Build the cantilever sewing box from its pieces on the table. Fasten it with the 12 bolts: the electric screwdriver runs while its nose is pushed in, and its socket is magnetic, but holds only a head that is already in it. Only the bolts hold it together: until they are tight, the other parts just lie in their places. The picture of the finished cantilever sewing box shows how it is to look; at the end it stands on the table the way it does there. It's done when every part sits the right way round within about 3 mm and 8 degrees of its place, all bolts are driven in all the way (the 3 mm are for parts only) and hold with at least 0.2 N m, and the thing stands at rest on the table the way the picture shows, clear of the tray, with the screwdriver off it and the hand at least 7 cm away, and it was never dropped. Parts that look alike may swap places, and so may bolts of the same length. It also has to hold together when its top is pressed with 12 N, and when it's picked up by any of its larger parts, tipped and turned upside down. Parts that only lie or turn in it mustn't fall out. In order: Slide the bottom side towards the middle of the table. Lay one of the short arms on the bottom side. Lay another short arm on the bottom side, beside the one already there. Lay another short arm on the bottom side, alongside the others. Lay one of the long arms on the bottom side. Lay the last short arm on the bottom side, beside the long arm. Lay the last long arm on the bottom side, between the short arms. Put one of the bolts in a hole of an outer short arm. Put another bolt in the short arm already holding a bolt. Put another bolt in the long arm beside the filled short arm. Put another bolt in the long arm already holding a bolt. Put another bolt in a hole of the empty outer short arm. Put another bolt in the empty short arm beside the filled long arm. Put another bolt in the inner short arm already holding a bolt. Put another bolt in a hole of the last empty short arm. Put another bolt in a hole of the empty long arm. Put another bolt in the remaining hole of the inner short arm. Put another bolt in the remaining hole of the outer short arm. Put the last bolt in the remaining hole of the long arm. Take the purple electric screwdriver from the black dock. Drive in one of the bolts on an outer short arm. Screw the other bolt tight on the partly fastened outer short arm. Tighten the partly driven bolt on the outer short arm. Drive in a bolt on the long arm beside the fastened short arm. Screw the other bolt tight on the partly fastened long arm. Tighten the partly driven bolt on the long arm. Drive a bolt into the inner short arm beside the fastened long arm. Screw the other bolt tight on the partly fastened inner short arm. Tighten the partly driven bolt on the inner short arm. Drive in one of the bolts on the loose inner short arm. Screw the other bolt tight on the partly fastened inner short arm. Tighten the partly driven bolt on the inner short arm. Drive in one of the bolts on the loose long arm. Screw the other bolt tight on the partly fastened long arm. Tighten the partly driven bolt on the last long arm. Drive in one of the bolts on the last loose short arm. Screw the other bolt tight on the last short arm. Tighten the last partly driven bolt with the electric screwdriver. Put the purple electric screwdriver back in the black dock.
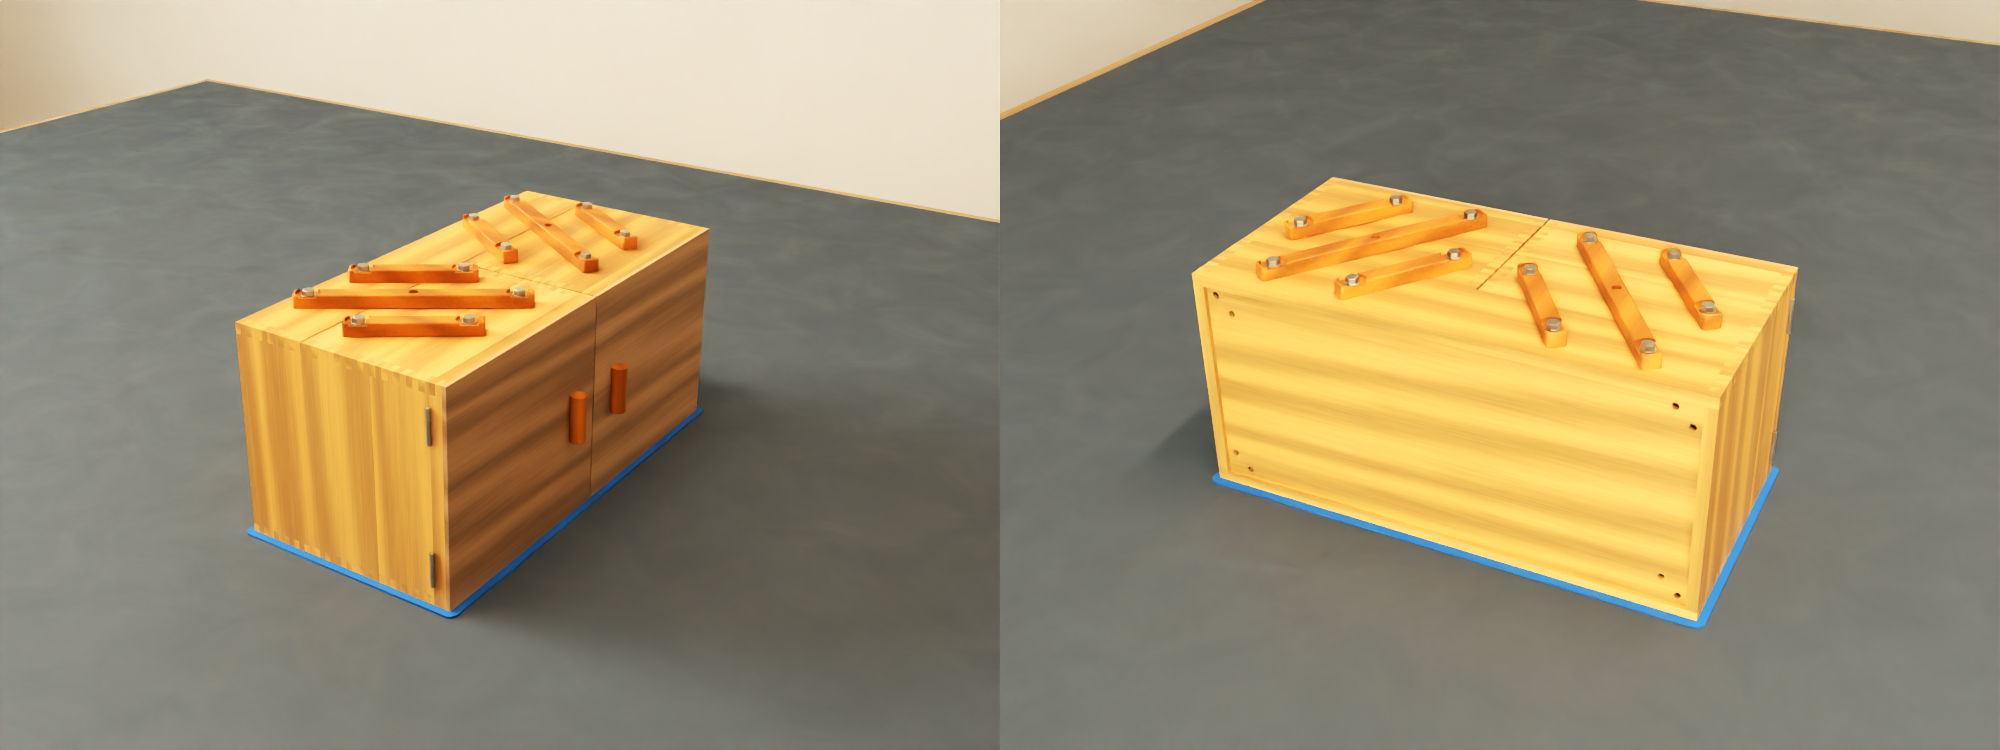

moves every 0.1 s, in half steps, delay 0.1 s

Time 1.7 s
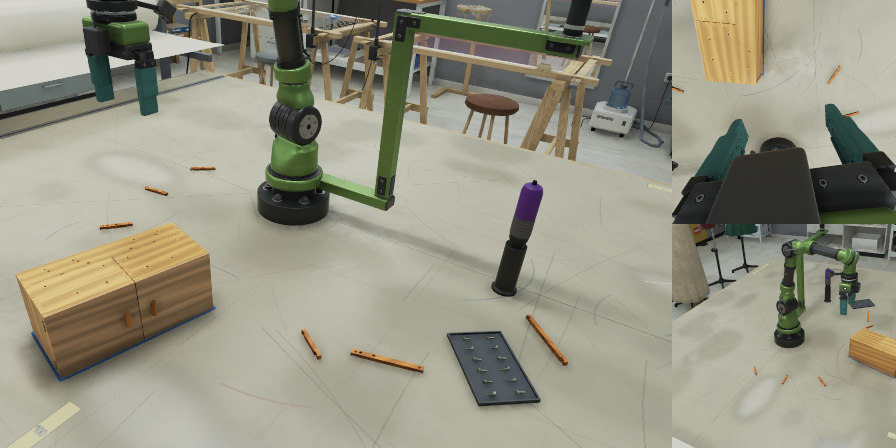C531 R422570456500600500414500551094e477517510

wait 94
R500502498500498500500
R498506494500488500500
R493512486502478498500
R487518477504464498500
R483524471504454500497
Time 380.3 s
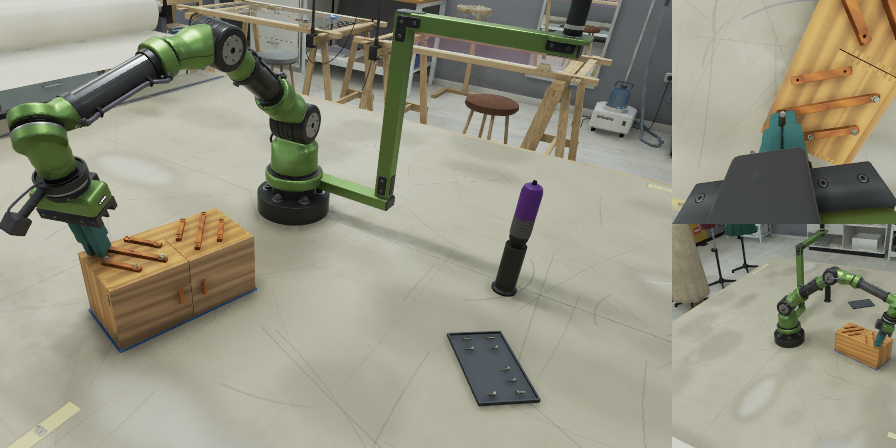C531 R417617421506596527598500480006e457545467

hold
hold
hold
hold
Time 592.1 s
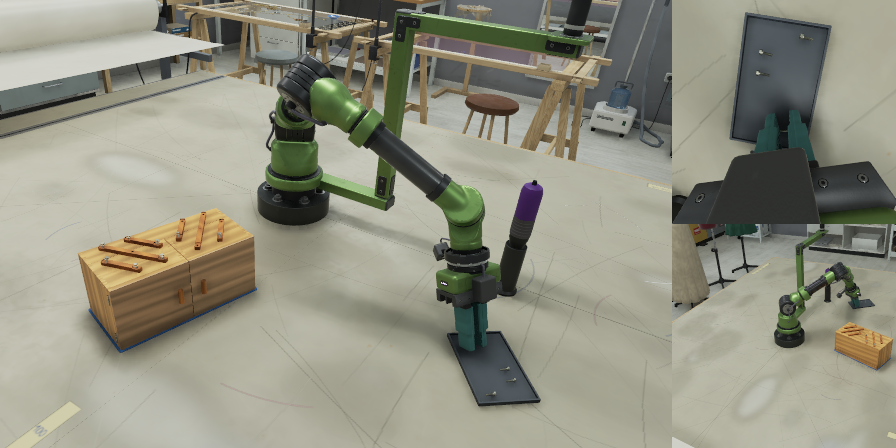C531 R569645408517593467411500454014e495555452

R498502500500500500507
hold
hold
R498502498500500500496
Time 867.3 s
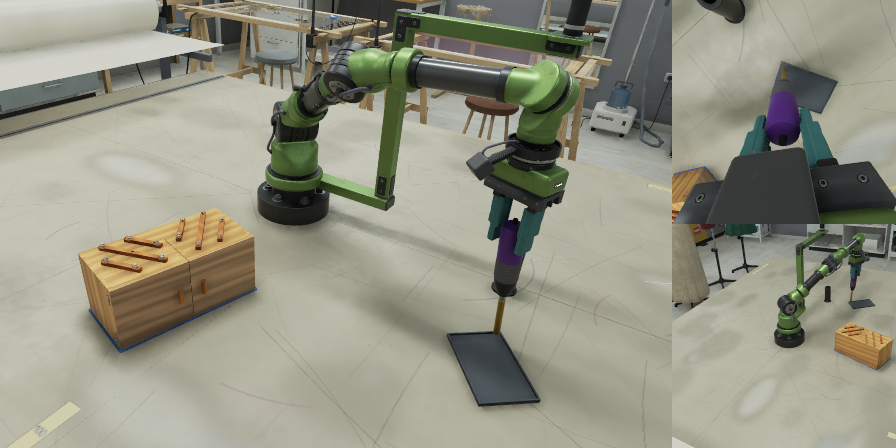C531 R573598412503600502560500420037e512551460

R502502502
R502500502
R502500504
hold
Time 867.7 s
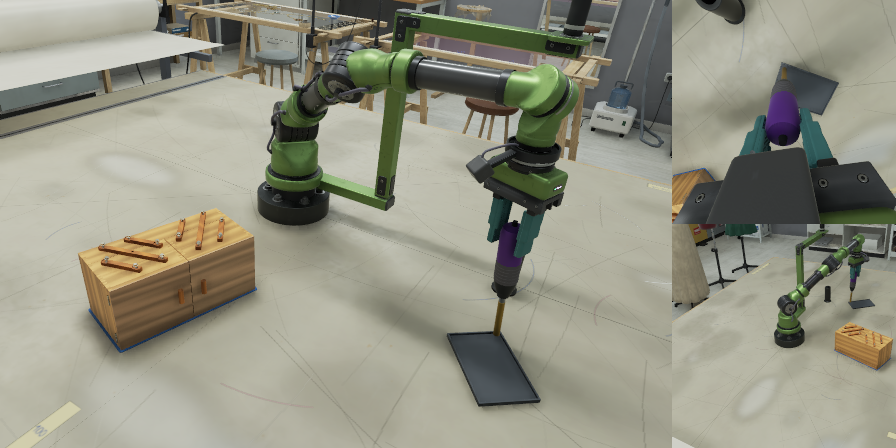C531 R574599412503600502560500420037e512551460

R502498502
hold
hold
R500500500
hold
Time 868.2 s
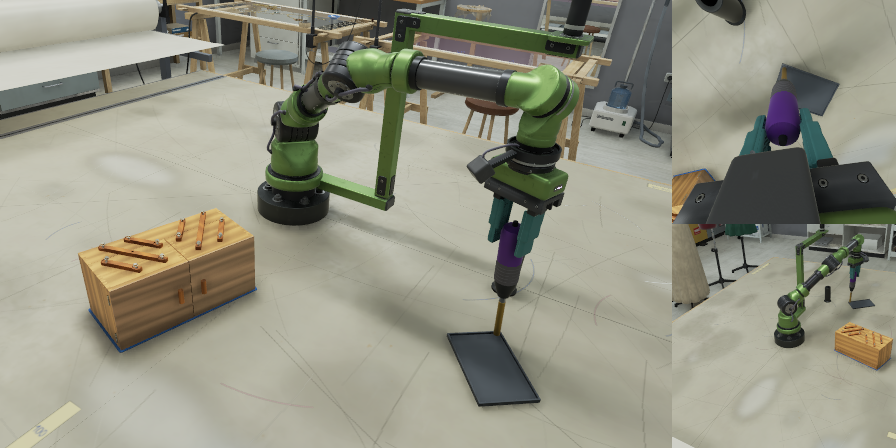C531 R574600413503600502560500420037e512551460

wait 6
R500498500500500500509
hold
hold
hold
hold
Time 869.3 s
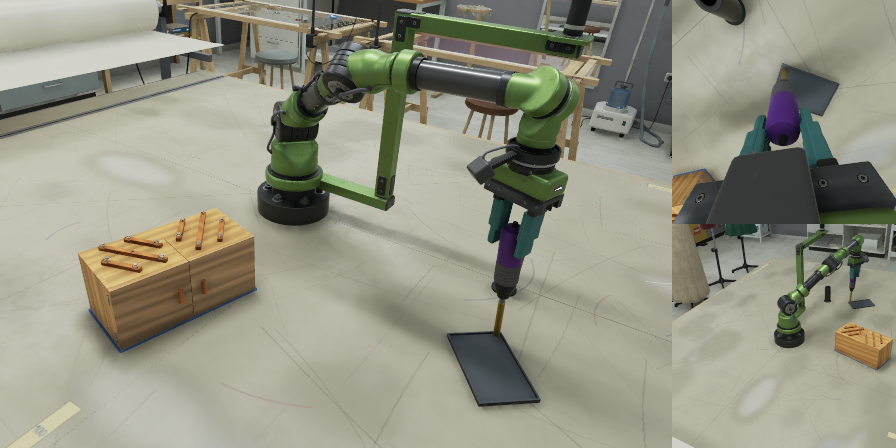C531 R574600413503600502560500420037e512551460

R500500500
R500496500
hold
hold
R500500500
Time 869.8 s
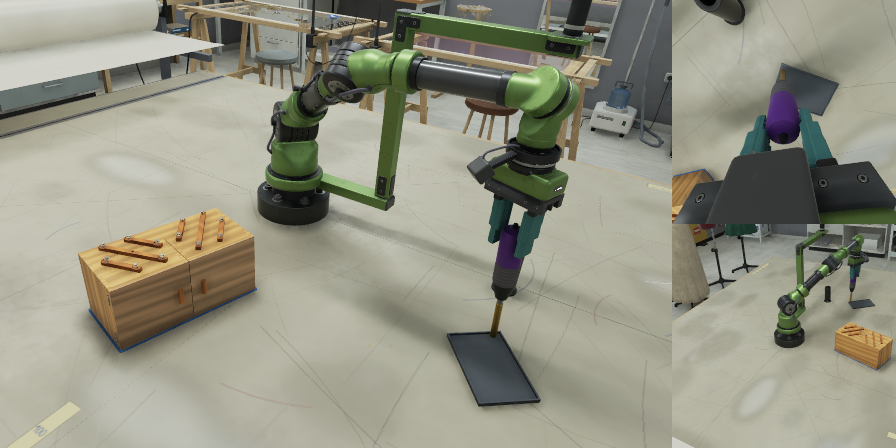C531 R574600413503600502560500420037e512551460

hold
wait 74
R500500500502500498500
hold
R502502500504500498500
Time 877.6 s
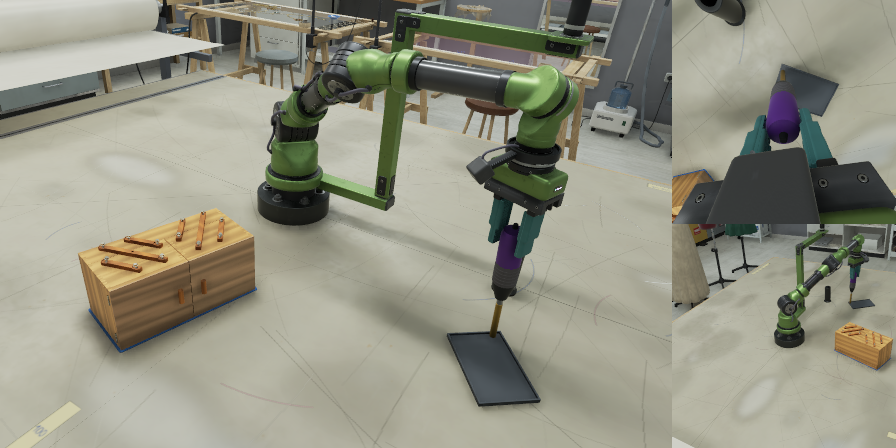C531 R574600413504600502560500420037e512551460

R504504500504500496500
R504504498504500496500
R502504498504500496500
R504506498504500496500
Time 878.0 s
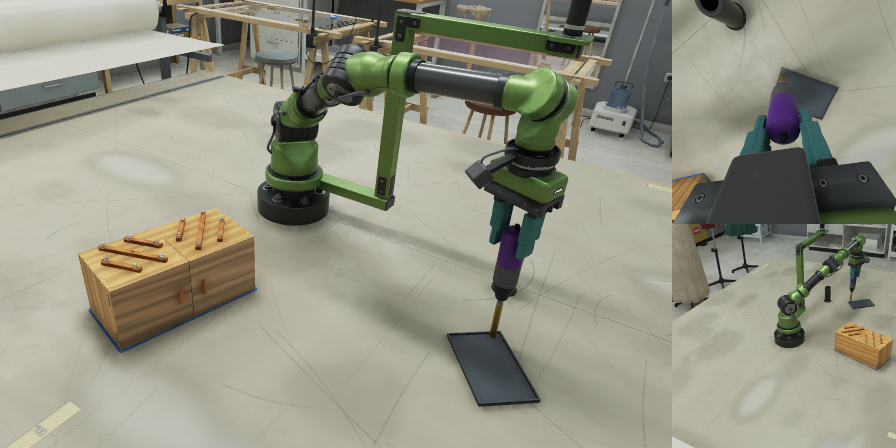C531 R575600412506600505560500420037e512552459

R504504498502500496500
R504502498502500496500
R504500498504500496500
hold
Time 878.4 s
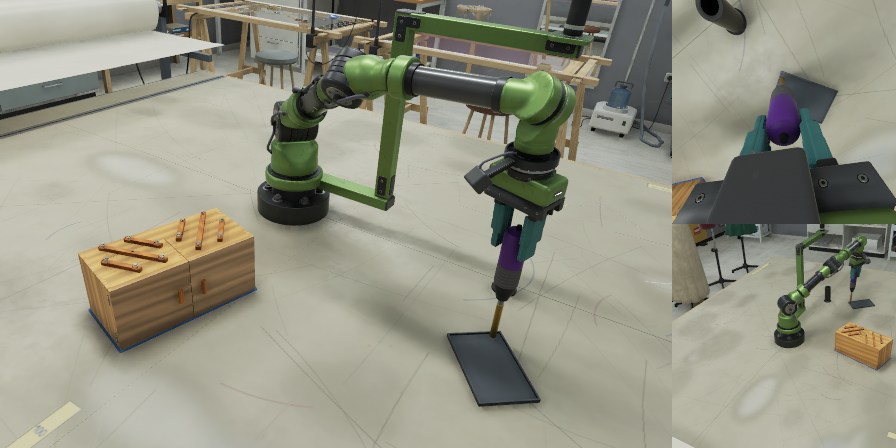C531 R575600412509599507560500420037e512553458

R502498500502500498500
R502498500500500498500
hold
hold
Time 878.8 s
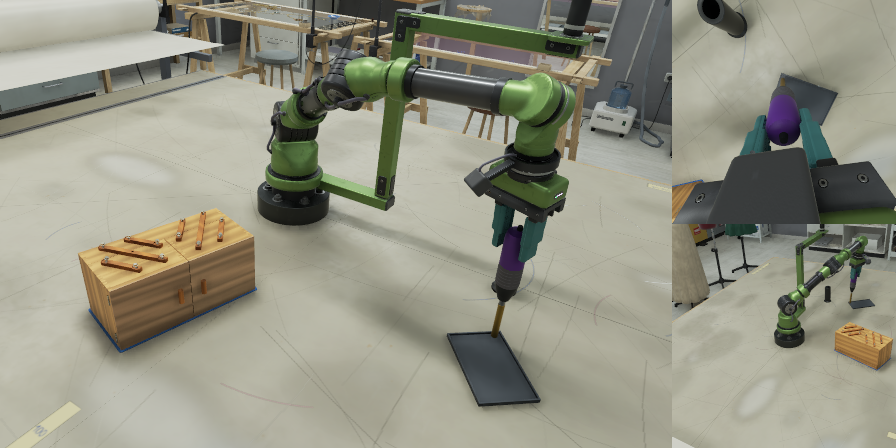C531 R576600412511599508560500420037e512554458

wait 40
R500500500
hold
R500504500
R500506500
R500508500
R500510500
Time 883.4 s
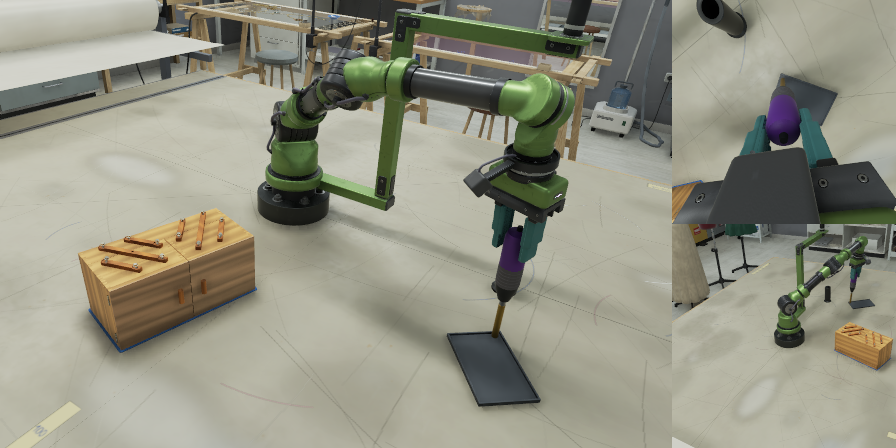C531 R576601412511599508560500420037e511554458

R500512500
R500512502
R500516502
R500516502e494508492
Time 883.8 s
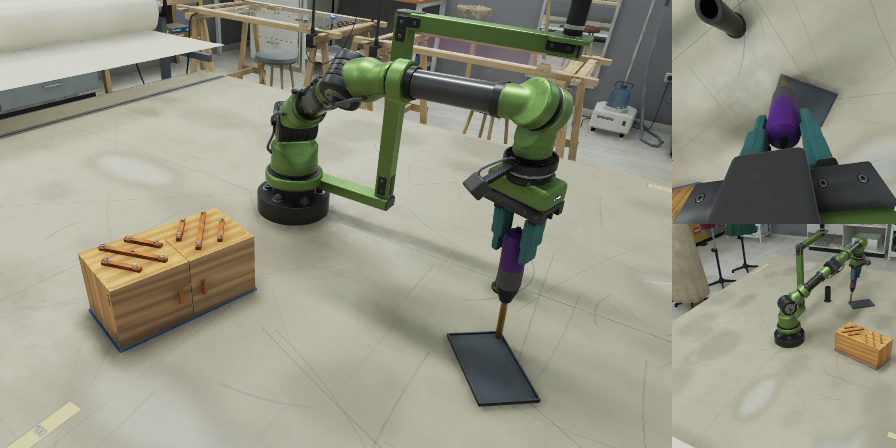C531 R576602412511599508560499420037e511554458

R500514502
R502512502
R500512502
hold
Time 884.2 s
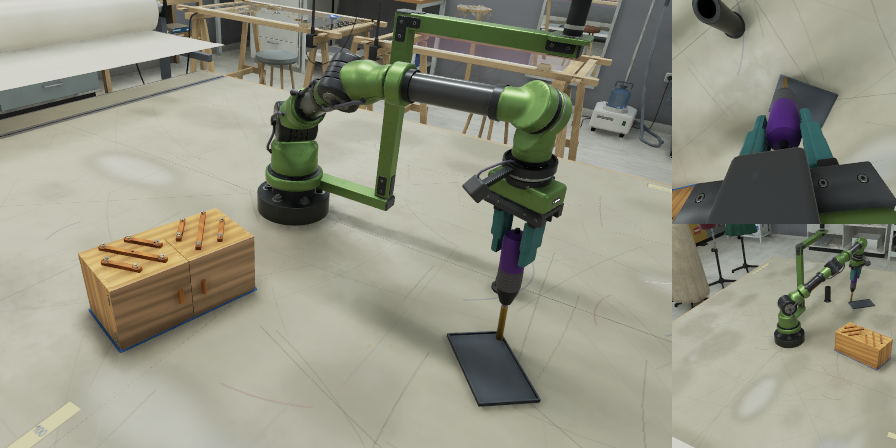C531 R576603412511599508560499420038e510554457

hold
R500510502502500502509
hold
R500510502502500500497
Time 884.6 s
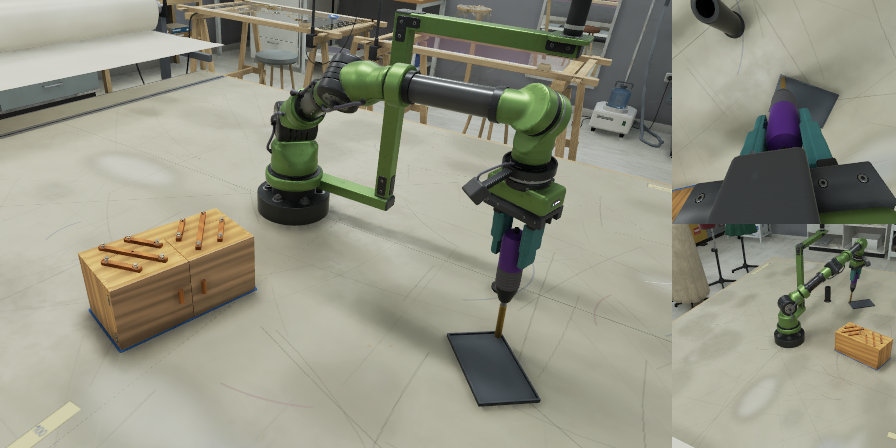C531 R576604412511599508560500420037e510555457

R500500500500500500500
hold
R500496498500500500509
R500496500
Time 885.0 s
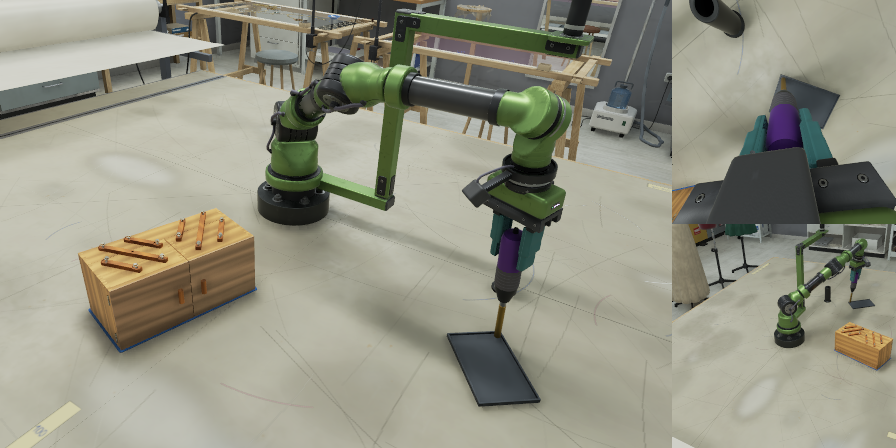C531 R576604412511599508560500420037e510555457

hold
R500494500
hold
R500496500
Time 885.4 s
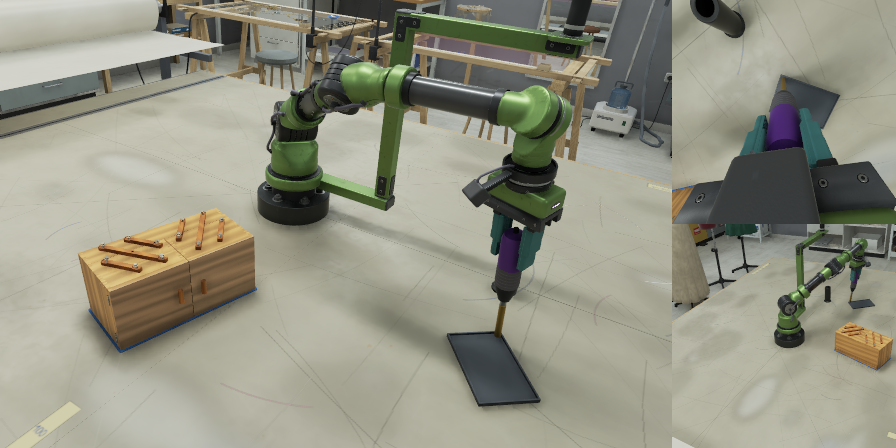C531 R576604412511599508560500420037e510555457

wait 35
R500500502
R502500502
R504502502
R504504504
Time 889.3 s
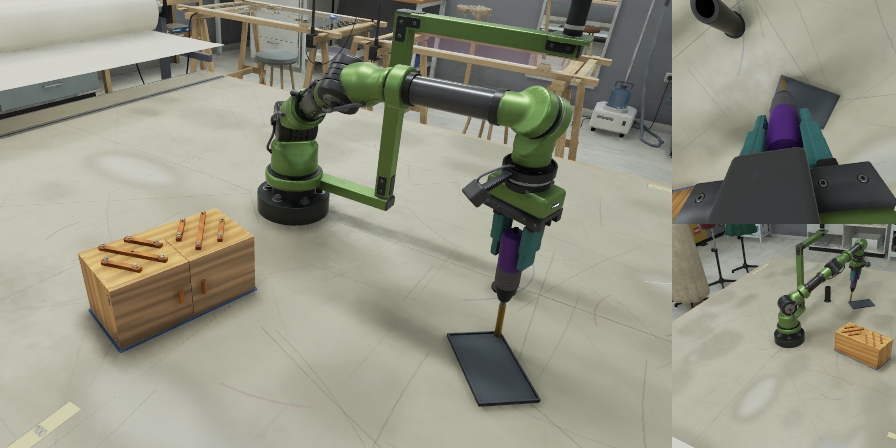C531 R576604412511599508560500420037e510555457

R502506504
R502512504500500500500
R504510502
R504512502
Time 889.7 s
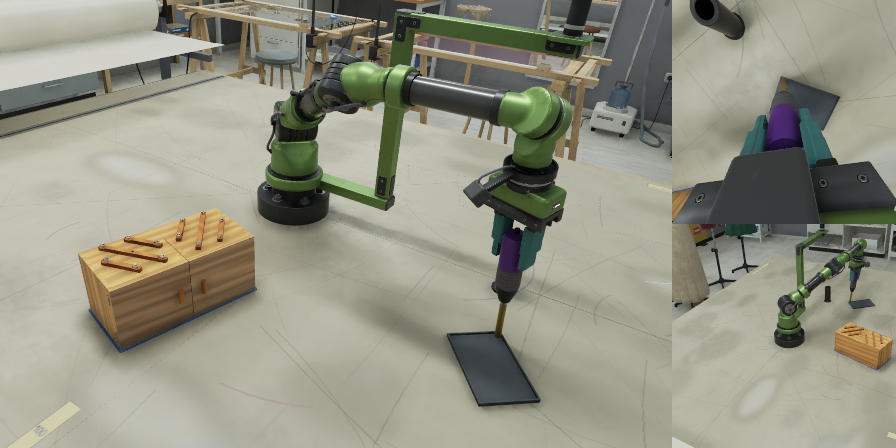C531 R577605413511599508560500420037e510555457

R504512504
R502512504
R502510504
R502512504
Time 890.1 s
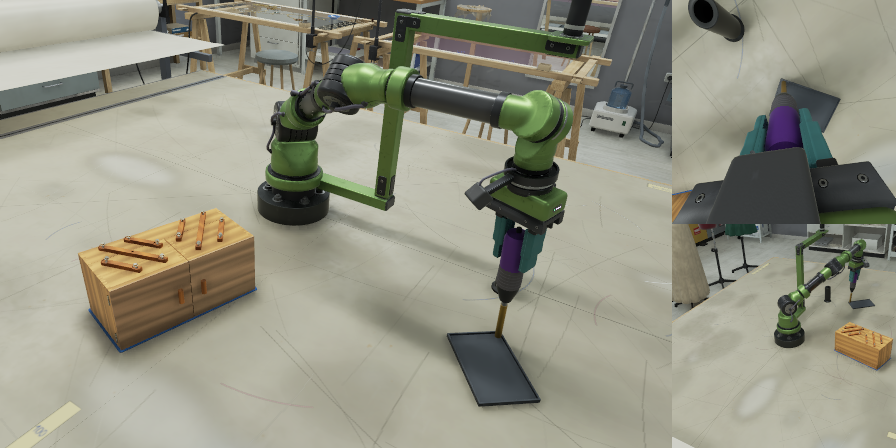C531 R578606413511599507560499420037e510555456

R502510502
R502510502
R500506500
R500508502
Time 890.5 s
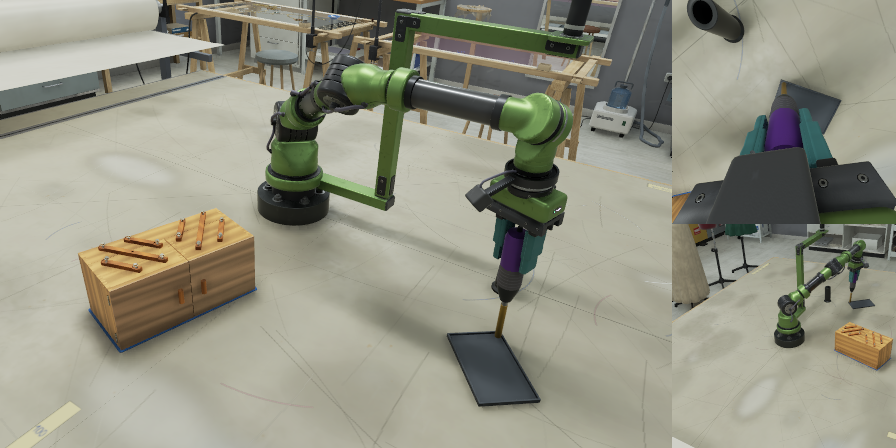C531 R578607413511599507560499420037e510555456

R500504500
hold
hold
hold
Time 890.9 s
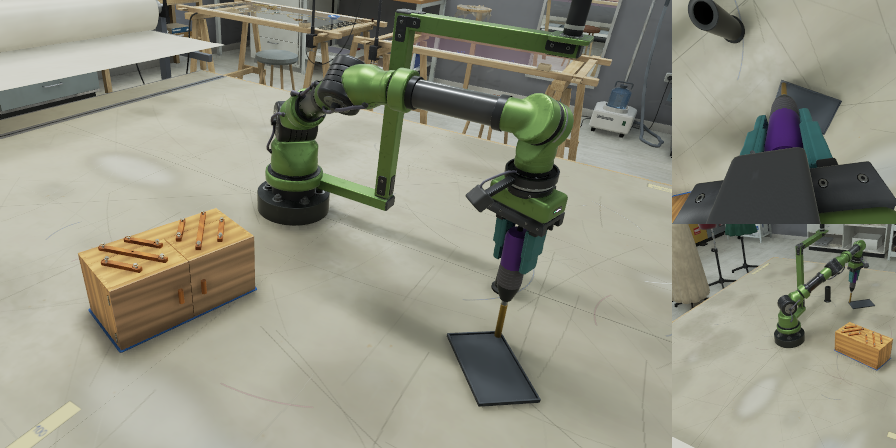C531 R578607414511599508560500420037e510555456

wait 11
R498504500500500500490
hold
hold
R500504500
hold
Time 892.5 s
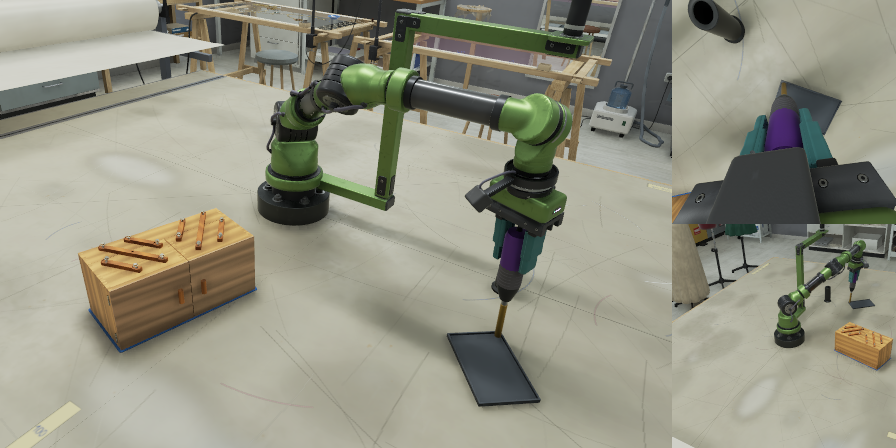C531 R578607414511599508560499420037e510555456

hold
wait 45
R500498500
R500484500
R490468501500504500500
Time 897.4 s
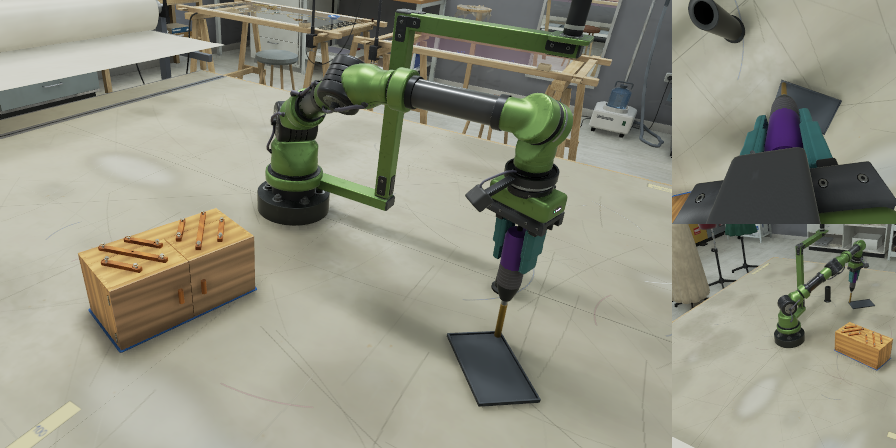C531 R578607414511599508560500420037e510555456

R470452504498512502500
R446452505498520502500
R428464506498528502500
R416476504498532504500e421456516
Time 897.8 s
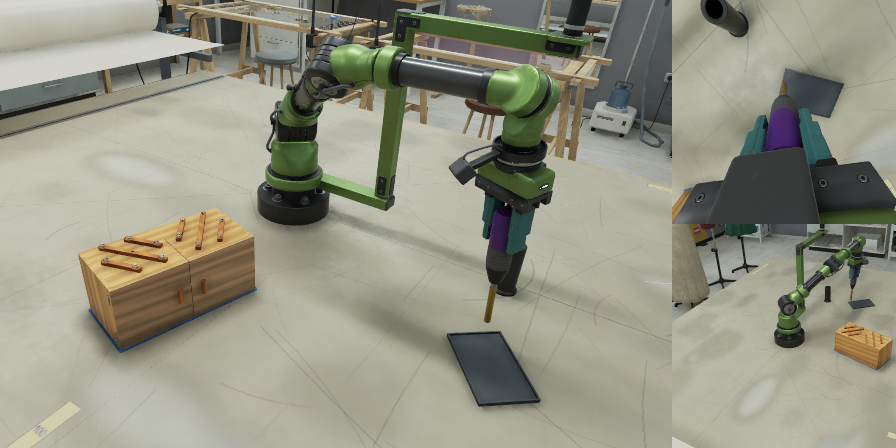C531 R570598414511599506551499414037e505549459

R412478504498534506500
R416474504498534506500
R418474500498534506500
R420476500500532506500
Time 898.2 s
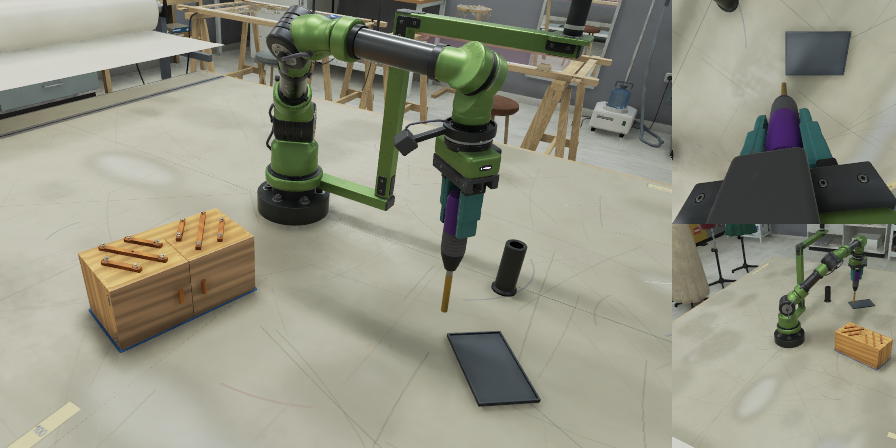C531 R552594415508600501528499404037e490540464

R420476502500532504500
R420474504500534504500
R420474504500534506500e462474538
R422474504500534506500
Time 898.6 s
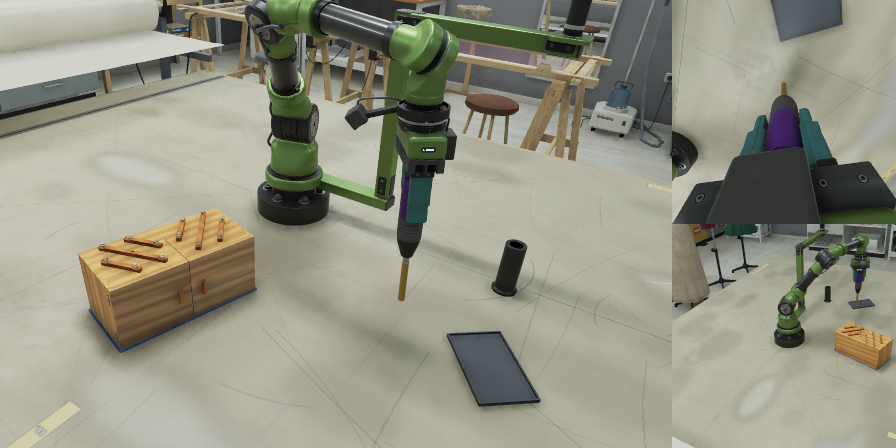C531 R535589416505600500504500400037e480533472

R424476502500532506500
R432480499500528504500
R448486501500522504500
R468490500500514502500
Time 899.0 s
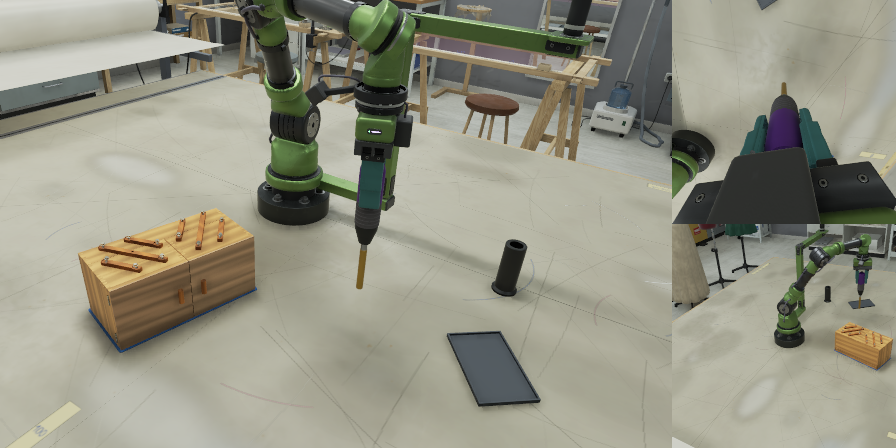C531 R520585416501600499482499402037e474528479

R486494499502506502500
hold
hold
hold
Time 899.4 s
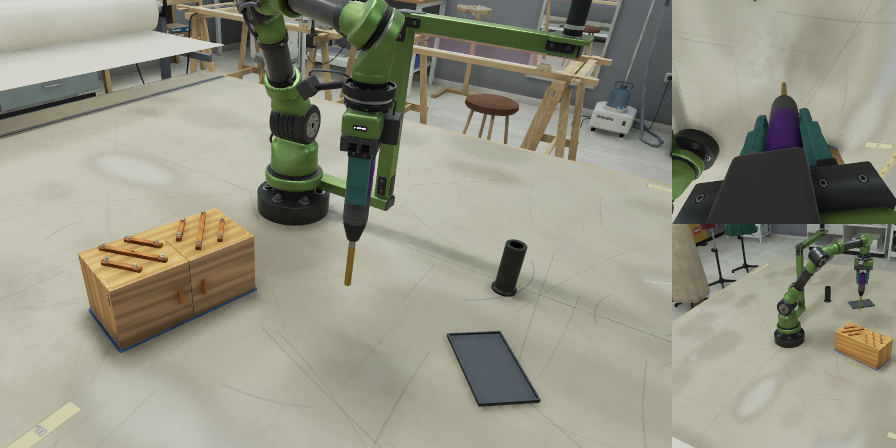C531 R517584416500600500478500403037e474527481

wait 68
R498498502
R486494505498504500500
R468490506498510500500
R447484513500516500500
R429480518500520498500
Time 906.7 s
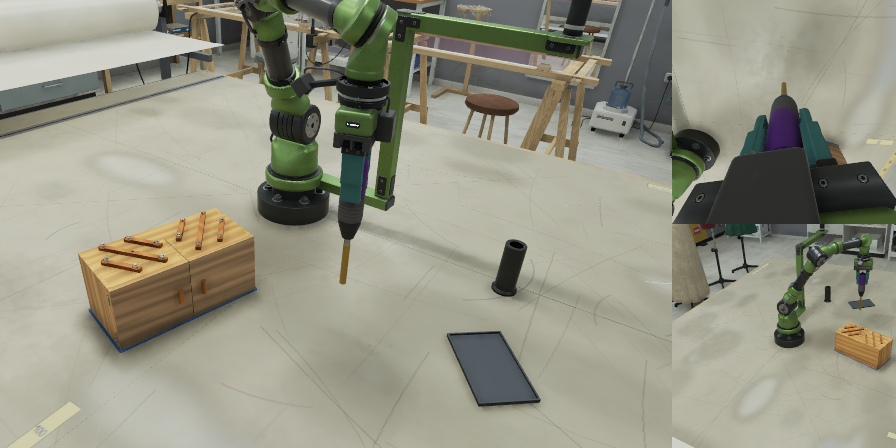C531 R514583417500600499474499403037e473526483

R415478522500522498500
R409480527500522500500e489480557
R411478531500522500500
R414478532500520500500
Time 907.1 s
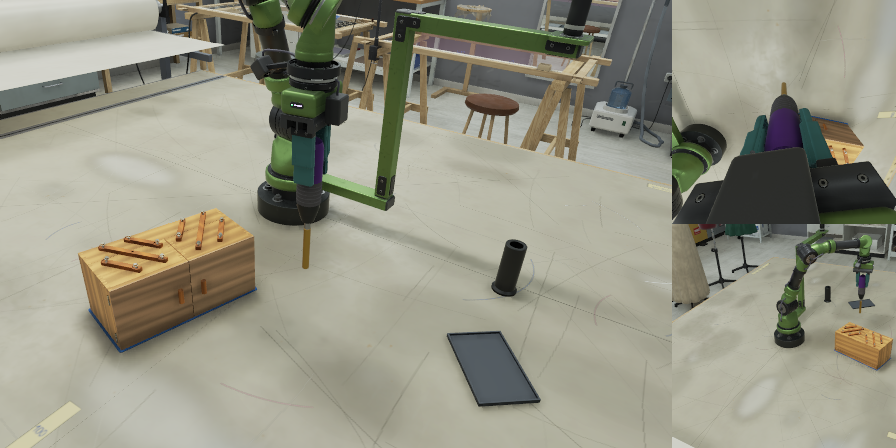C531 R497579421501600499460499409037e470522495

R414476532500518500500
R416474532502516502500
R418476534502514500500
R424480534500512500500
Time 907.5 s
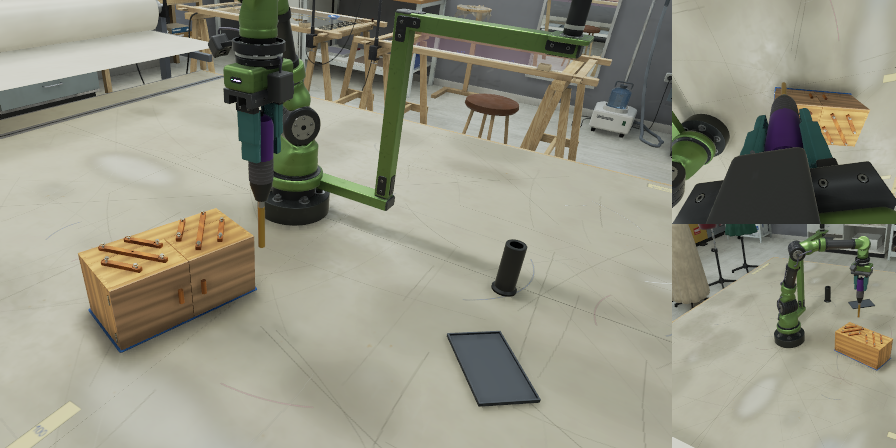C531 R478575428501600499447500415037e473518506

R439486529500510500500
R459490522500506502500
R479494511
hold
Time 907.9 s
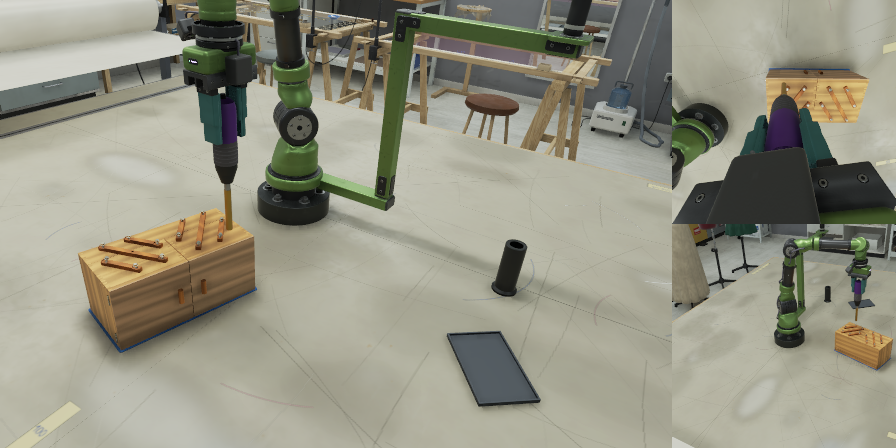C531 R464572435501600498441499419037e479516511

hold
hold
hold
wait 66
R502502502
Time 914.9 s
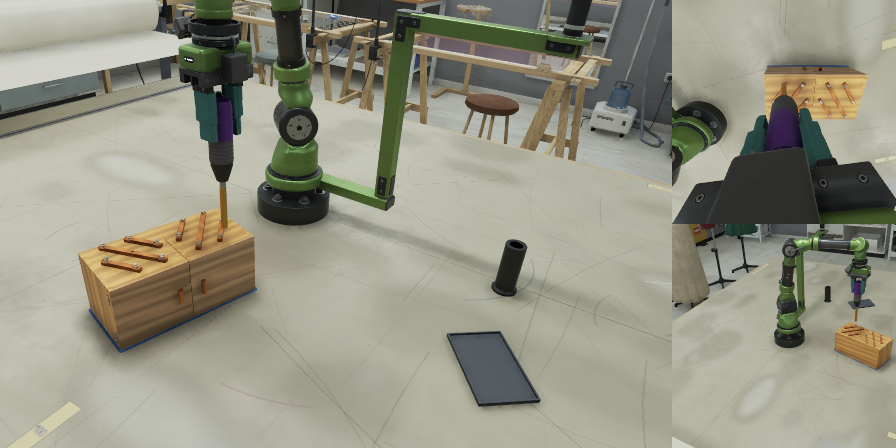C531 R464572435501600498441499419037e479516511

R506506504
R506508504
R506508502
R504508502
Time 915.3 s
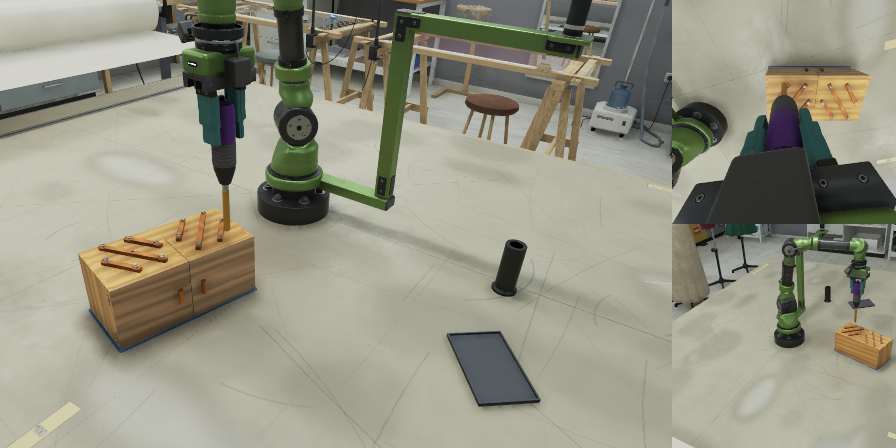C531 R465573435501600498441499419037e480516512

R502508500
R500510498
R500510498
R500510498
